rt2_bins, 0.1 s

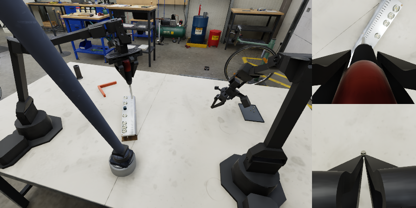R 388 -336 68, -7 43 -90, 92 -32 -23, 2. L 264 64 250, 0 -7 -100, -77 63 -4, 35. Camera -310 -211 571, 77 20 -60, 26 -97 1

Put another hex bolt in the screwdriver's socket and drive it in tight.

0 123 145 131 138 125 138 255 128 128 128 128 128 128 164
